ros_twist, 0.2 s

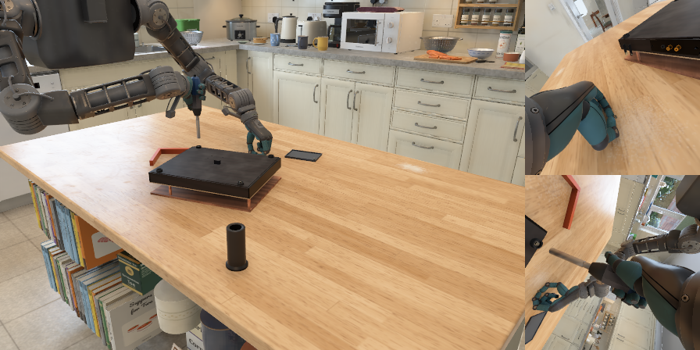R 409 193 229, 31 89 -32, -95 32 -3, 0, tips 65 96 78, 21 32 75, 5 29 62, -11 31 64. L 460 347 -7, 3 -14 -99, -100 -5 -2, 0, tips 18 -40 103, 19 -54 105, 7 -44 68, -10 -42 60. Base. Camera 1432 -708 521, -62 69 -38, 75 67 -1

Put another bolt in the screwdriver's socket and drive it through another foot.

right_twist: {linear: {x: 0.000, y: 0.000, z: 0.000}, angular: {x: 0.00, y: 0.00, z: 0.00}}
right_gripper: {position: 0.000}
right_thumb: {thumb_x: 0.000, thumb_y: 0.000, thumb_z: 0.000}
right_index: {index_x: 0.000, index_y: 0.000, index_z: 0.000}
right_middle: {middle_x: 0.000, middle_y: 0.000, middle_z: 0.000}
right_ring: {ring_x: 0.000, ring_y: 0.000, ring_z: 0.000}
left_twist: {linear: {x: 0.000, y: 0.000, z: 0.005}, angular: {x: 0.00, y: 0.00, z: 0.00}}
left_gripper: {position: 0.000}
left_thumb: {thumb_x: 0.000, thumb_y: 0.000, thumb_z: 0.000}
left_index: {index_x: 0.000, index_y: 0.000, index_z: 0.000}
left_middle: {middle_x: 0.000, middle_y: 0.000, middle_z: 0.000}
left_ring: {ring_x: 0.000, ring_y: 0.000, ring_z: 0.000}
cmd_vel: {linear: {x: 0.000, y: 0.000}, angular: {z: 0.00}}
